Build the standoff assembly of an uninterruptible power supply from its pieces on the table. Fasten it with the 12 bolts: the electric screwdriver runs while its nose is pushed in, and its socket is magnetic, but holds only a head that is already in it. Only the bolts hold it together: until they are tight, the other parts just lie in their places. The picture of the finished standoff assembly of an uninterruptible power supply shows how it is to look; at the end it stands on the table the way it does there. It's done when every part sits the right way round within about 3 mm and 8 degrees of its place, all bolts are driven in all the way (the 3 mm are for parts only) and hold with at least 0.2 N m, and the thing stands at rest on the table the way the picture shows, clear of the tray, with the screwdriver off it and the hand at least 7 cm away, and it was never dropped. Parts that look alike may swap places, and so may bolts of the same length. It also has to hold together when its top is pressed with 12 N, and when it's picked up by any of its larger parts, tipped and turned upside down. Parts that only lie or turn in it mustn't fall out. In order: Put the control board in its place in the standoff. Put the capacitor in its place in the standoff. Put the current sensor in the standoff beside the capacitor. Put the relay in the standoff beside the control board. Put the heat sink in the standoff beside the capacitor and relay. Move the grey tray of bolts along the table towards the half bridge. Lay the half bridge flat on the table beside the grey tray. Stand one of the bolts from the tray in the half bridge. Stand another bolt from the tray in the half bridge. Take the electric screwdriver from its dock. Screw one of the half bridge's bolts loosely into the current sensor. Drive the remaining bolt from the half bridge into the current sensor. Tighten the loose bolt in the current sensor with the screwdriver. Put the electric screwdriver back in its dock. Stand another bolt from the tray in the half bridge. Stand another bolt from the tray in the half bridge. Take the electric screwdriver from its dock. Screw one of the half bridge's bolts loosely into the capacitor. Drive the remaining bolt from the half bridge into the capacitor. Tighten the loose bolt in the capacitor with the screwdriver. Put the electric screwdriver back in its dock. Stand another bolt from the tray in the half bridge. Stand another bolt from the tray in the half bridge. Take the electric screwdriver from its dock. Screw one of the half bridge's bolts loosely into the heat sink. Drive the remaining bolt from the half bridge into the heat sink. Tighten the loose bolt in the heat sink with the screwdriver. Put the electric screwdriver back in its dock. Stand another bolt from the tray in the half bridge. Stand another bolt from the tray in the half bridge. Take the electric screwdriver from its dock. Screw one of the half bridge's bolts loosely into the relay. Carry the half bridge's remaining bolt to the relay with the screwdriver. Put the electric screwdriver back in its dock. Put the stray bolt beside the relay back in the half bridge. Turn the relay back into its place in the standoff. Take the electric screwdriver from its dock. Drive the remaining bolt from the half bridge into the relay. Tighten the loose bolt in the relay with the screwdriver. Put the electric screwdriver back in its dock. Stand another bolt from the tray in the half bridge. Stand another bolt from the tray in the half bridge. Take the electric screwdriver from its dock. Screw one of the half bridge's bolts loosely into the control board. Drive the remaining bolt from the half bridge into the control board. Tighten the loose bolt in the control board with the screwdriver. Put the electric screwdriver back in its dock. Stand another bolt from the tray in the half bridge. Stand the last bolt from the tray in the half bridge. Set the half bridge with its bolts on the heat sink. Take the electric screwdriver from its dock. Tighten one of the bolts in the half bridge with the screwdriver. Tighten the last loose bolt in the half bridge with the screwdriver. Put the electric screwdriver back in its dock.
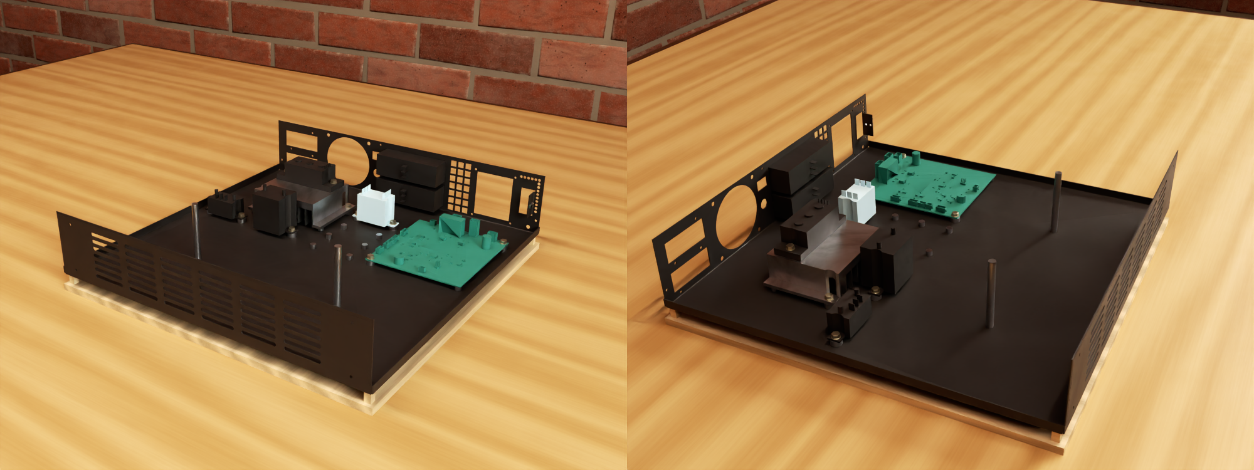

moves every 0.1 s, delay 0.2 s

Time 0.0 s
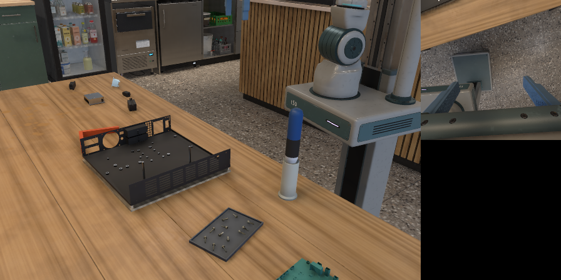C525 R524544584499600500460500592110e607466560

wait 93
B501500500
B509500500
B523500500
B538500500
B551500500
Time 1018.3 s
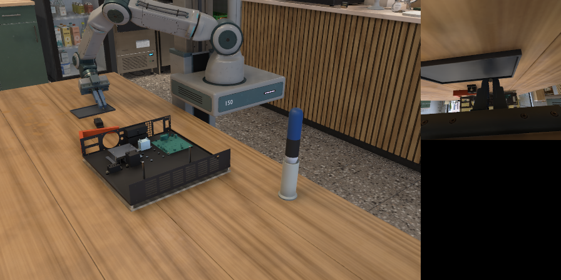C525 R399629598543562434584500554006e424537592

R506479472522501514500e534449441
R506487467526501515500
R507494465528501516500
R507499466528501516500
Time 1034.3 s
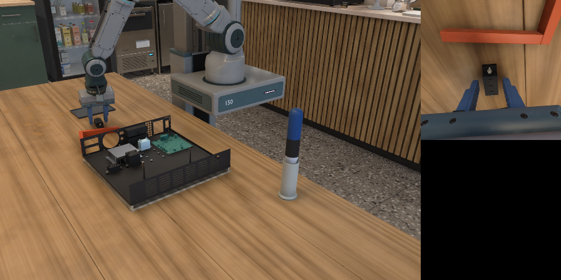C525 R402632563488596524410499456041e460503548

hold
hold
hold
R500500500500500500460
hold
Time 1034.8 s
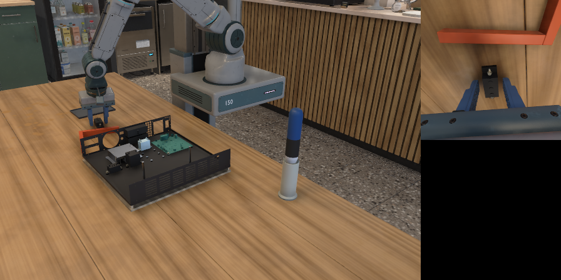C525 R402633563487596524410499456041e459503548

hold
hold
hold
hold
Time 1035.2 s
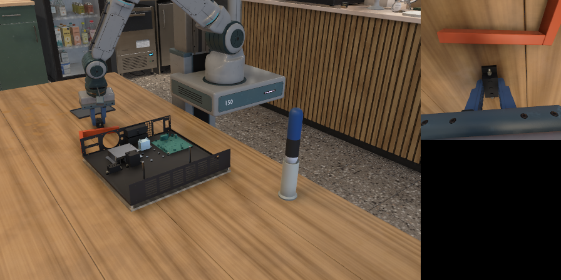C525 R402633563488596524410499456023e459503548

hold
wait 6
R500496500
R500490500e507495498
R502479495500503500500
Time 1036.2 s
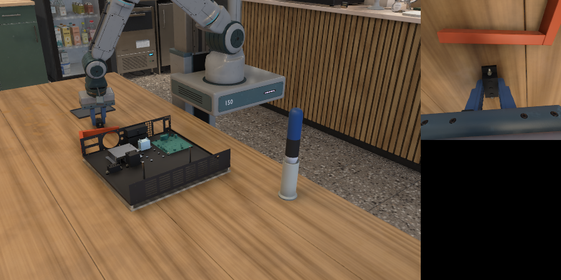C525 R402633563487596524410499456023e459503548

R506470487500507500500
R511462478500512500500
R517460472500517500500
R520463466501521500500
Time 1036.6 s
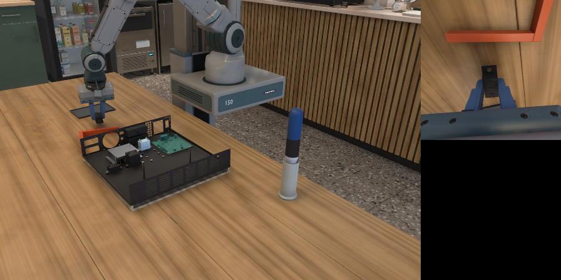C525 R402627562488596524409499459023e464499547

R520469462501524500500
R521479457500526499500
R524488453500528499500
R527495449500530500500
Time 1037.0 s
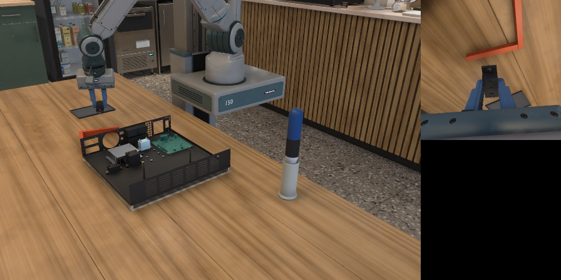C525 R409612550494596526402499483023e477494543

R528499446500531500500
R527502446500531500500
R526503447499531500500
R526506447499531500500
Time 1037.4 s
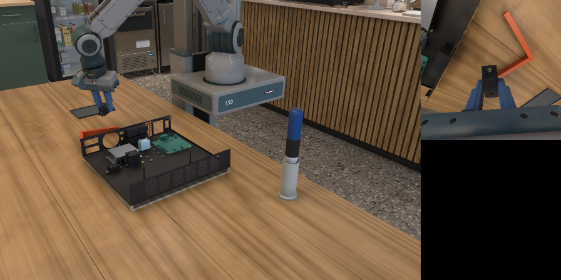C525 R421607527507596526404499528023e483497535

R527510447499530500500
R523516454500526500500
R516520464500520500500
R508519479499513500500
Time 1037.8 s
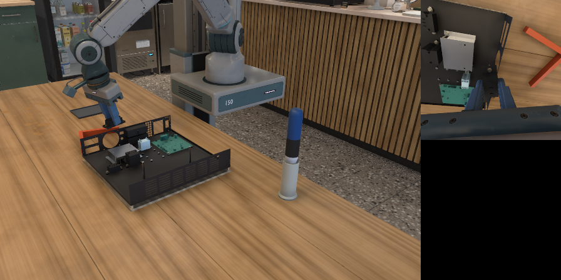C525 R432609506517596520425499566023e488504526

R503516491
R501509499
hold
hold
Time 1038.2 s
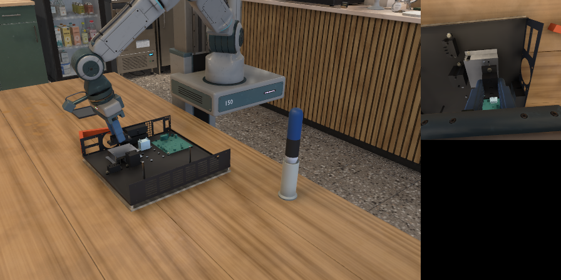C525 R436617496521597516440499580023e488511521

hold
hold
R500500500
hold
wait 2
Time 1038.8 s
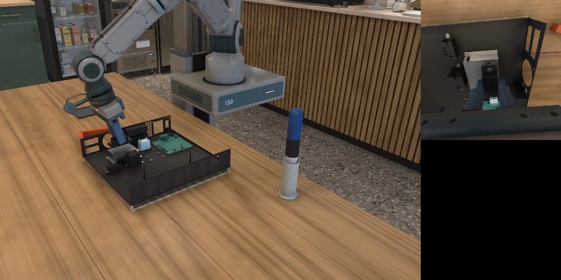C525 R436618496520597516440500580023e488511521

hold
R500501500
hold
R501502500
R501504500
R501507500500501499500
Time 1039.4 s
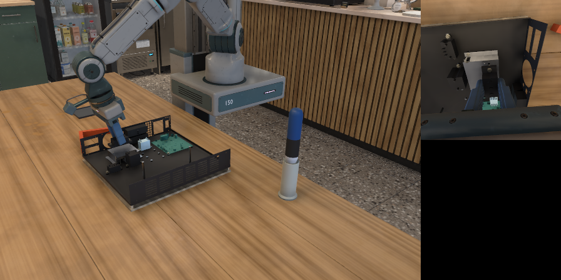C525 R436618496520597516440500580023e488511521

R500507500e500506496
R499503500500500500500
R500500500
hold
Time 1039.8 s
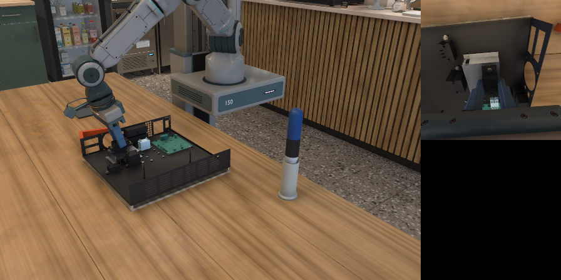C525 R436620496521596516440500580023e487513520

hold
R500500500
R500502500
R500504500
R500505500
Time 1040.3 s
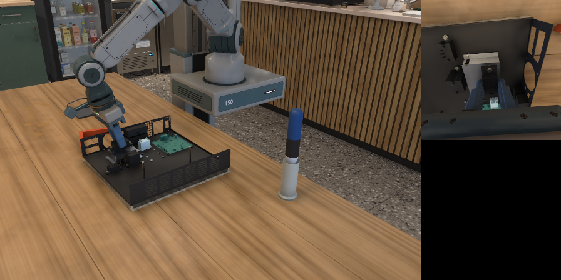C525 R436621496521596516440500580023e488513520

R501504500
R500503500
R500503500
hold
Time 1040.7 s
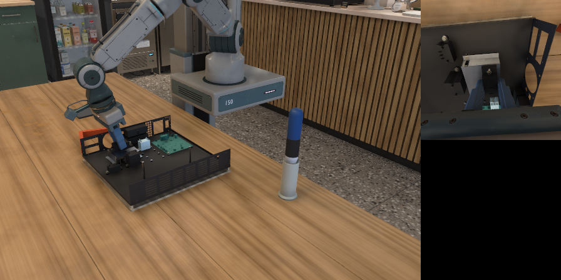C525 R437622496521596516440500580023e487514519

hold
hold
hold
hold
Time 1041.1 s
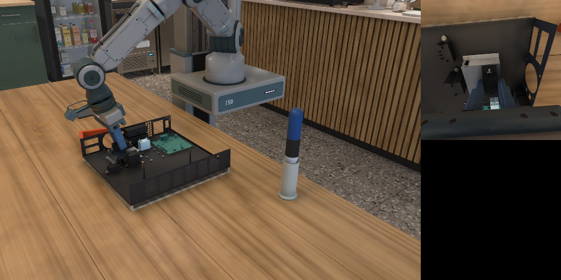C525 R437622496521596516440500580023e487514519

hold
hold
hold
hold
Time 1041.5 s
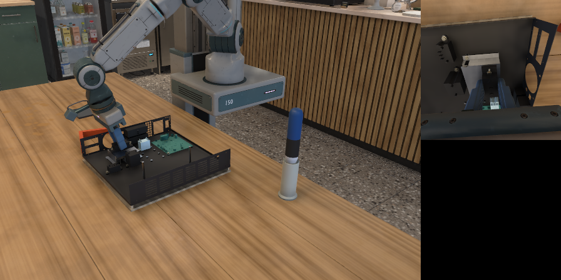C525 R437622496521596516440500580023e487514519

hold
R500502500
hold
R500501500
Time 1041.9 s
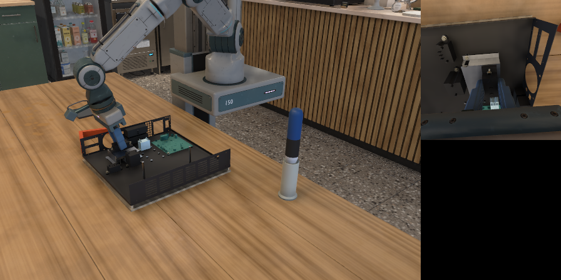C525 R437622496521596516440500580023e487514519

R500501500500500500515
R500500500500500500506
hold
hold
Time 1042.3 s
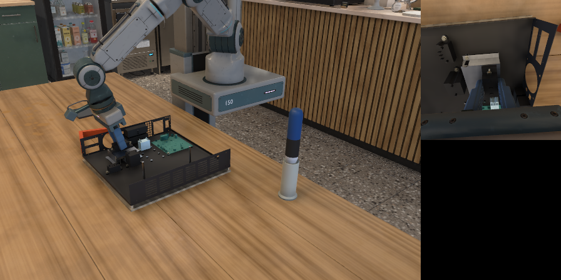C525 R437622496521596516440500580037e487514519

hold
hold
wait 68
R500496500
R501491500
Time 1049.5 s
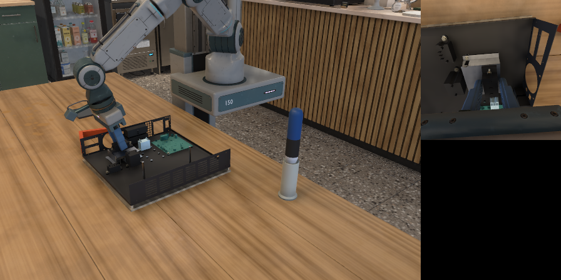C525 R437622496521596516440500580029e487514519

R503481500
R506471499499499501503
R512460496
R520454493499498501500
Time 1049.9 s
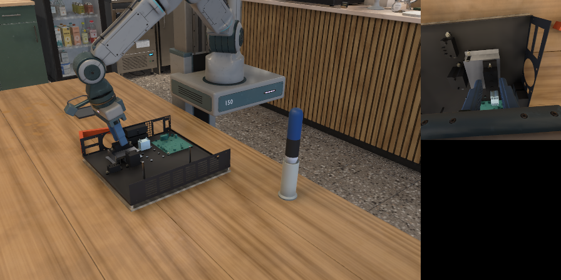C525 R437617496521596516440500580030e488512520

R526452490499497501500
R528451488499496501505
R526450488499497501500
R525450489499497501500
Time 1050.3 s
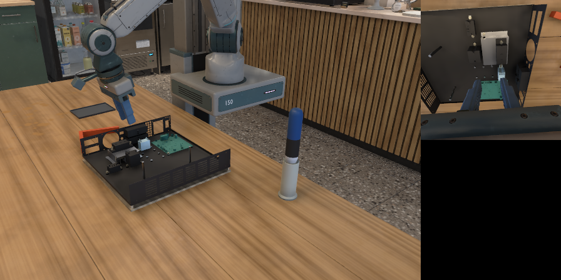C525 R446598493519597515437500578037e497500526

R527453489499497501500
R530457488499497502504
R535465487499496502500
R540474485499495502500e524489513
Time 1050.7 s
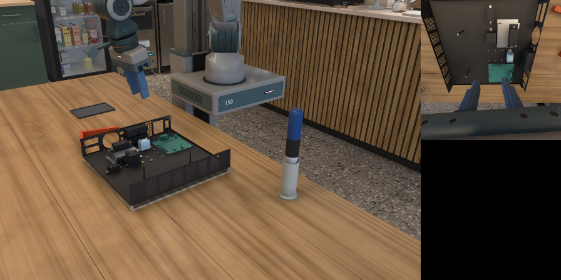C525 R455581489517598514434501575037e506490534

R545484483498495502500
R548492481498494502504
R550496480498494502500
R552498479497494502500
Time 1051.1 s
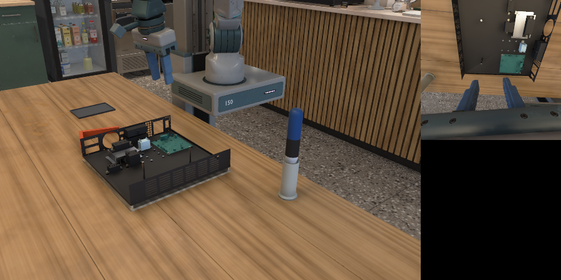C525 R473569481512599512429500571045e515485540

R553498478497494502500
R554499478497494502504
R553500477497494502500
R553501477497493502503
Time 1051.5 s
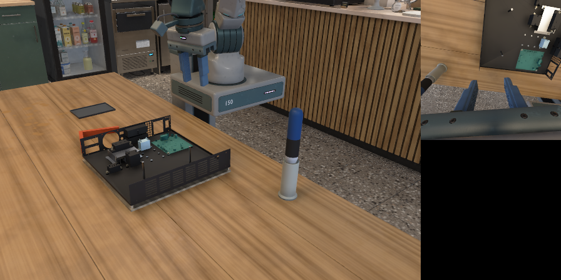C525 R495568473508599510423500564049e524484543

R553501478497493502500
R554502478497494502504e525509495
R554503478496494502500
R555503479496494502504
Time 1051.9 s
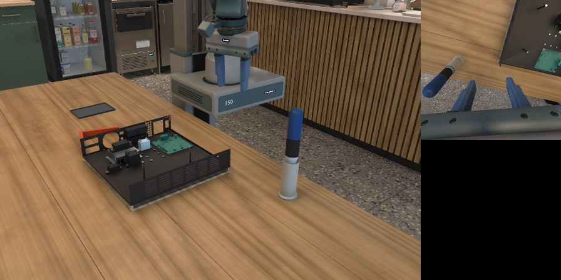C525 R517568464504600506418500557056e533486542

R554503479496494502500
R552504480497494501500
R543505483497495501500
R530504489498496501500
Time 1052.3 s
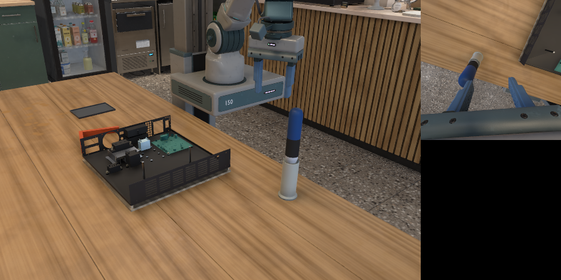C525 R539569455501600501413500550060e543491539

R516502494
R506500498499499500505
hold
R499499500500500499497
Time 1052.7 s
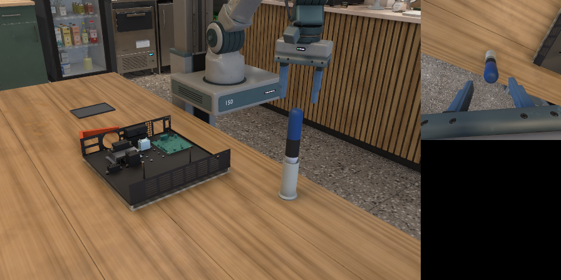C525 R550571451499600499411500545060e548495537

hold
hold
hold
hold
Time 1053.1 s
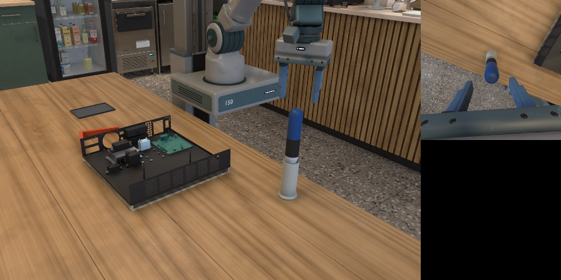C525 R550571451500600499411501545062e548495537

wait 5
R500501500
R500506500
R499513501500500500495
R500522500
R500529500500500501490
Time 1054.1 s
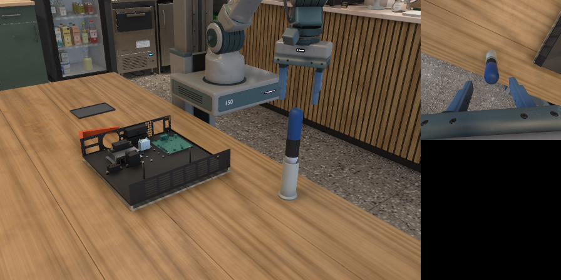C525 R550572451500600499411501545062e548495537

R500533500
R500534501499500500494
R499534501
R500532501
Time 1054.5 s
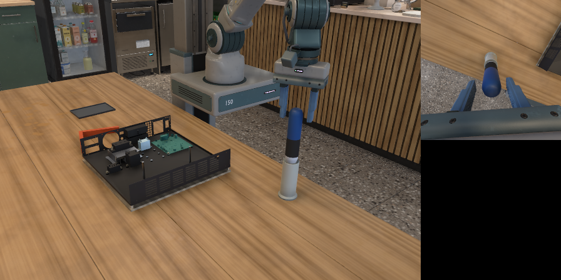C525 R550584451499600499411500545046e549498535

R500525500
R500518501
R500509500500500500500
R500505500500500500503
